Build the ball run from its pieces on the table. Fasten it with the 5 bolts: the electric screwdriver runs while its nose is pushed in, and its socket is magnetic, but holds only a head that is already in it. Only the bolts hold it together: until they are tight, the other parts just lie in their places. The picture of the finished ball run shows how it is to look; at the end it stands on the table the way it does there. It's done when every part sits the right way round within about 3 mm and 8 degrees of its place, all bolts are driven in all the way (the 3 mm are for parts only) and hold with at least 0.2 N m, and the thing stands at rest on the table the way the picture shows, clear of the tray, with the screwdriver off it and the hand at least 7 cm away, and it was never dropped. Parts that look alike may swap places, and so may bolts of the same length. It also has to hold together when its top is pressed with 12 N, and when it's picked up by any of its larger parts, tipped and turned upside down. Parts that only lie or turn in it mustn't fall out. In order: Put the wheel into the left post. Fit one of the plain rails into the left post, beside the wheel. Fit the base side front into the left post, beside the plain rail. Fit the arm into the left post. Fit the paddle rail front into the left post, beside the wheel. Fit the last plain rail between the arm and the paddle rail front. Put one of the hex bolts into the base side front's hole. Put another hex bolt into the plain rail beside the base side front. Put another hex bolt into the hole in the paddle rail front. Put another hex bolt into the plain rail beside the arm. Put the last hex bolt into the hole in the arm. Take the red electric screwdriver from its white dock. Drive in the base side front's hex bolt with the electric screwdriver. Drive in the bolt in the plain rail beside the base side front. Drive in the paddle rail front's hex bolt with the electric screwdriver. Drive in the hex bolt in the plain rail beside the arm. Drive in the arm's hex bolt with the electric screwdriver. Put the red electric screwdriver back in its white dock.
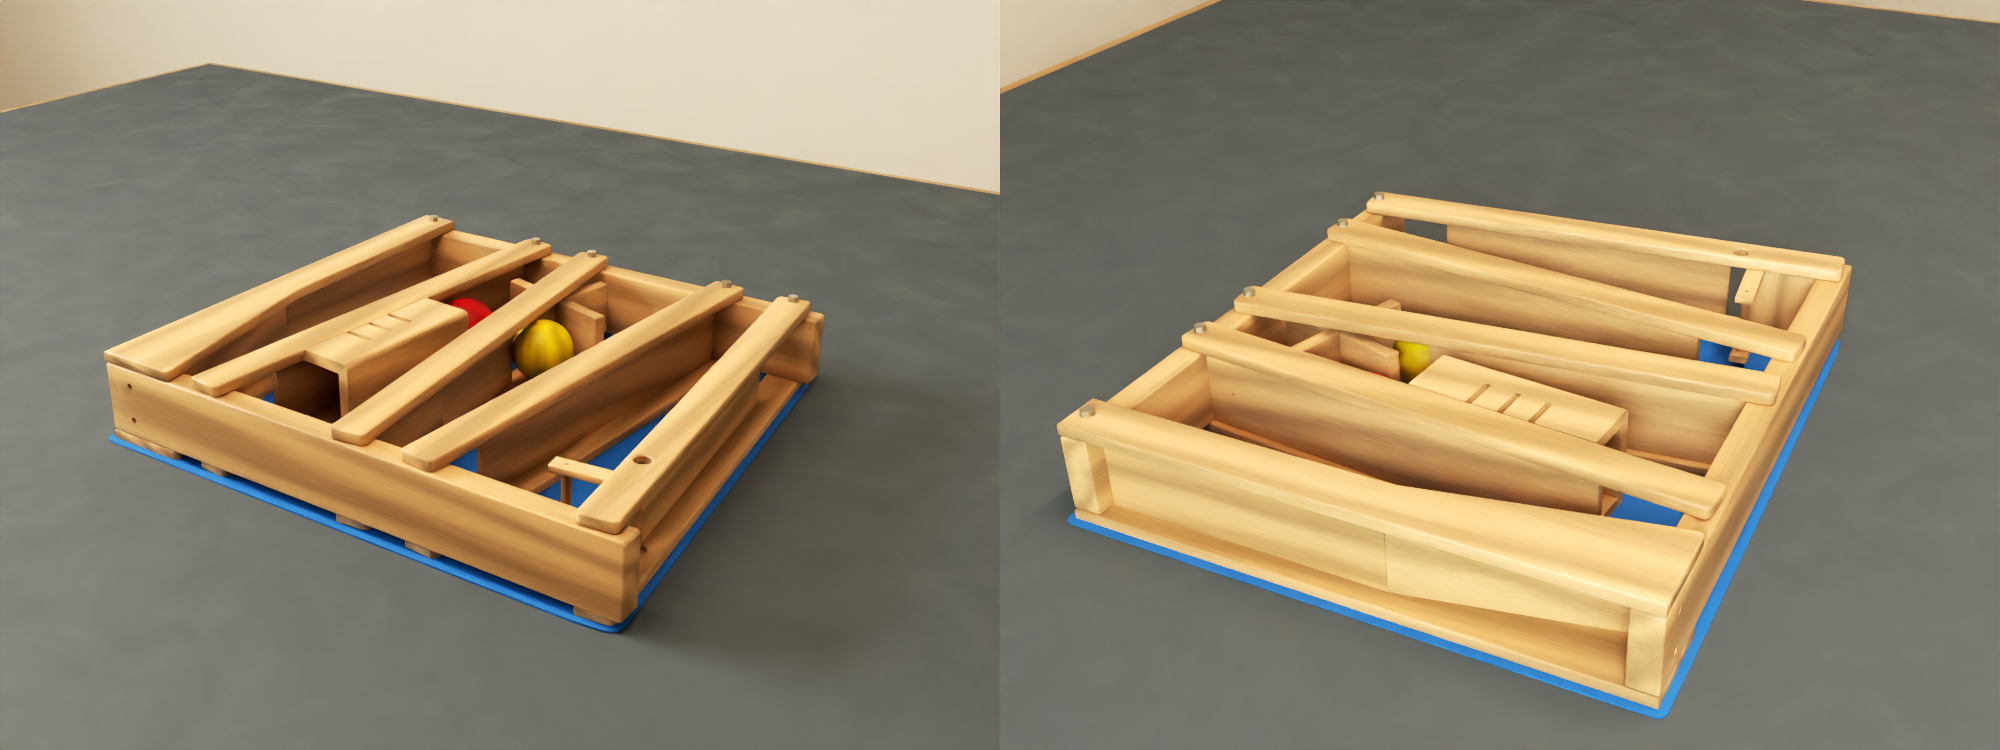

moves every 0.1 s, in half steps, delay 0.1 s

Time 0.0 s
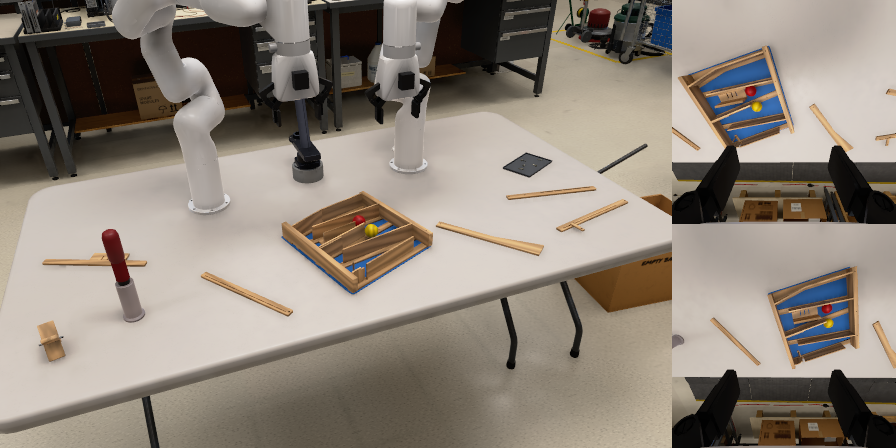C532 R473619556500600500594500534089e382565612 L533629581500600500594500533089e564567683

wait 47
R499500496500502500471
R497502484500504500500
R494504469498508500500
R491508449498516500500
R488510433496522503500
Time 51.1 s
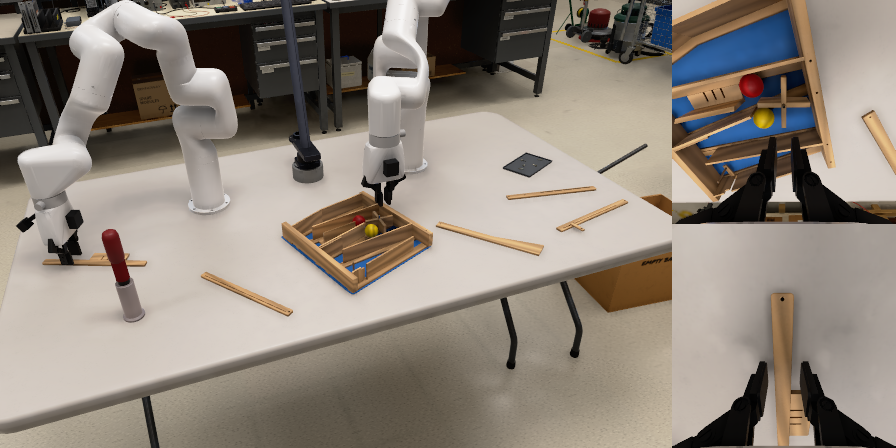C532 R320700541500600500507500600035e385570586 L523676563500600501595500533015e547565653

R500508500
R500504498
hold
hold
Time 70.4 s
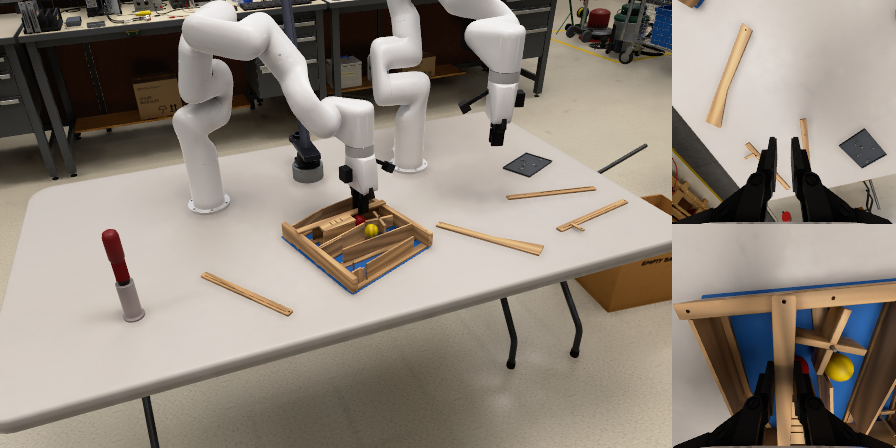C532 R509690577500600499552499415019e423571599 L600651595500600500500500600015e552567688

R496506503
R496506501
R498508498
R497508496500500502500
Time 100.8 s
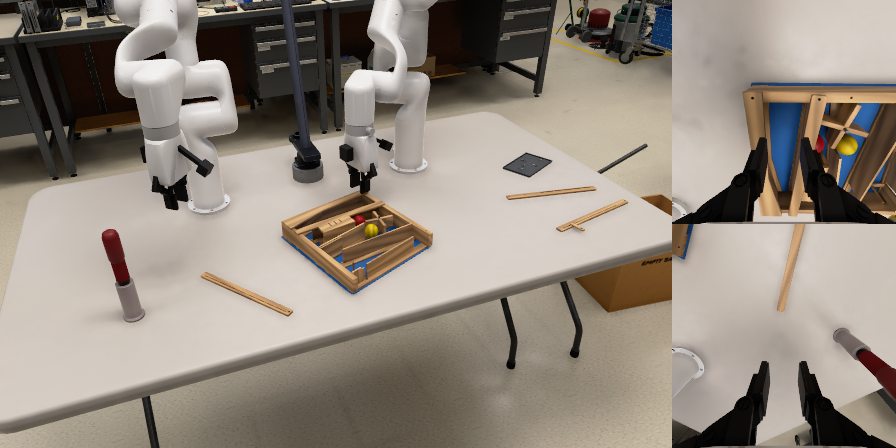C532 R403651524499600500466500406031e388566627 L511679588499600501560501420035e546564671

L598498472500502498500
L601500473500502498500
L602500471
L609500472500502500500
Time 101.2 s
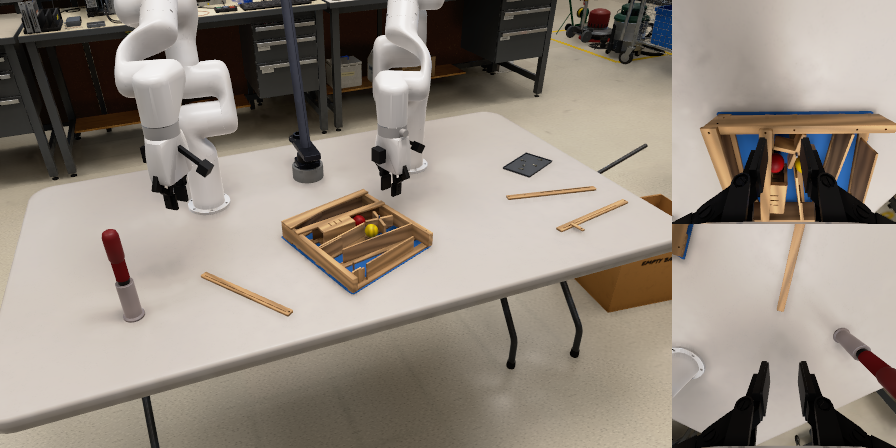C532 R403651524499600500466500406031e388566627 L533679582500600501558501419035e548564671

L605500476
L606502480
L605502487500502498500
L603500487
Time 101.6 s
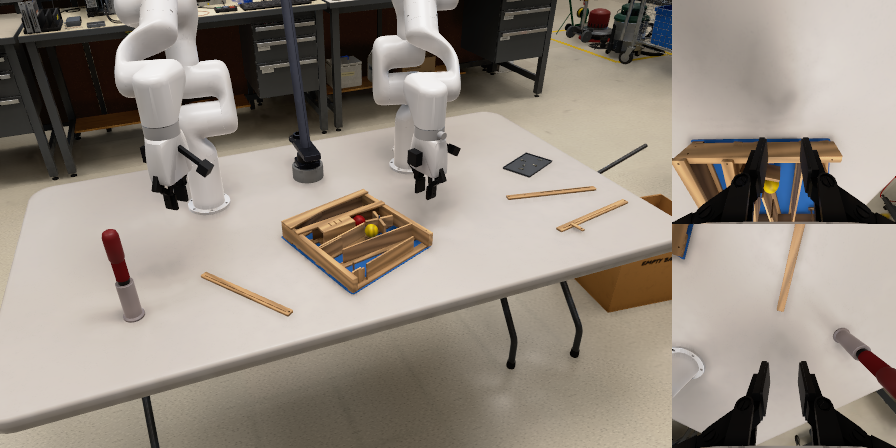C532 R403651524499600500466500406031e388566627 L555679577499600501557501418035e550564668

L603494483
L603494485500502500500
L600496490
L601500496
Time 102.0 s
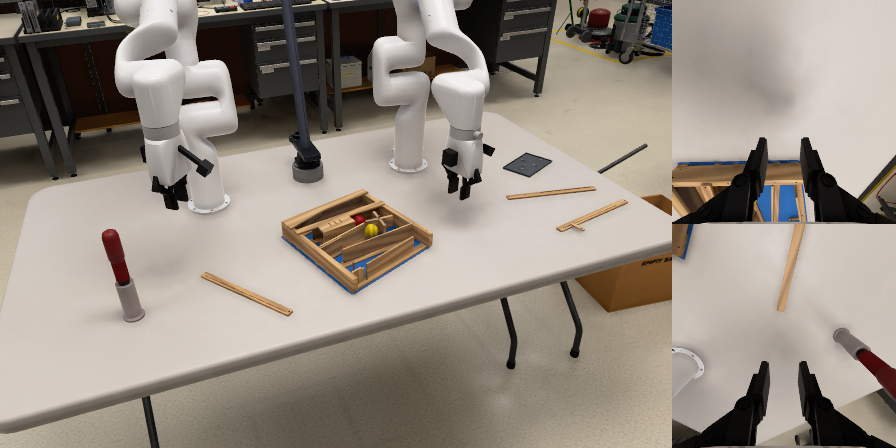C532 R403651524499600500466500406031e388566627 L577678574499600501556501417035e552564663

L603498497498502498500
L608496498
L606498499
L604498499
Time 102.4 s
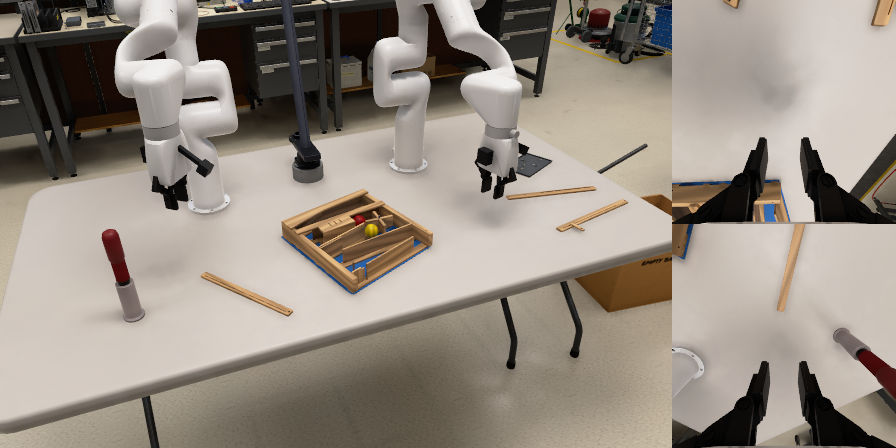C532 R403651524499600500466500406031e388566628 L598678573500600500555500416035e556565657

L606498503500502500500
L608496502
L605500507
L601502510
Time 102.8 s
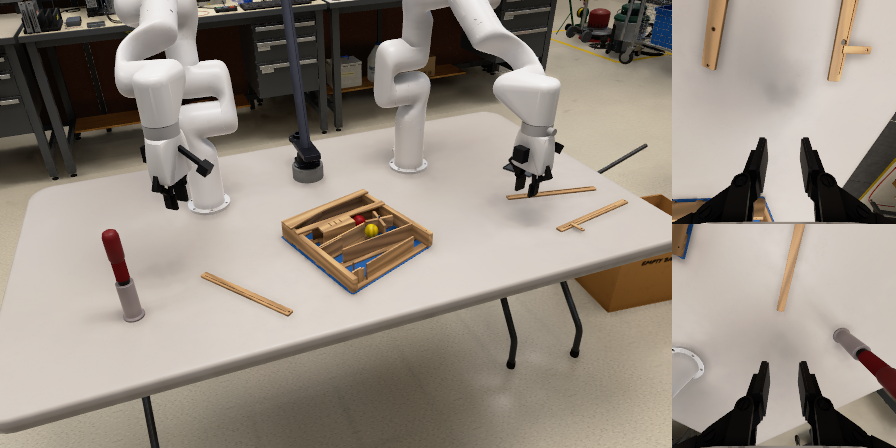C532 R403651524499600500466500406031e388566628 L621677574499600500554500416035e562567649

L605504515500502498500
L603506518
L601504518
L604504522500502500500
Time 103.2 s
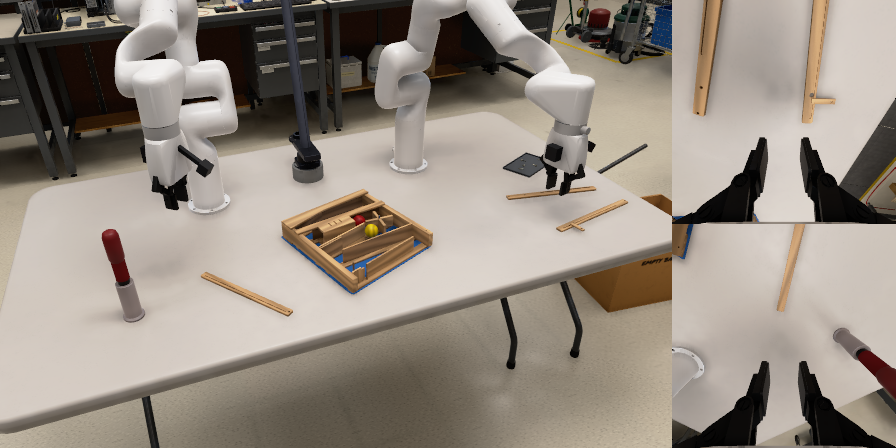C532 R403651524499600500466500406031e388566627 L642678577500600500553500415035e569571642

L606508523
L599512520
L593514519
L570522514498502498500
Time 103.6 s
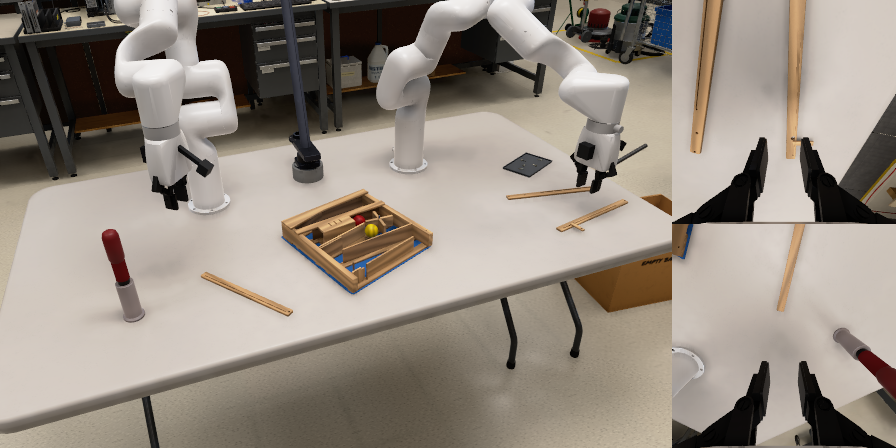C532 R403651524499600500466500406031e388566628 L664680582500600500552501415035e580578636

L551534511
L528544507
L513540502
L502530500
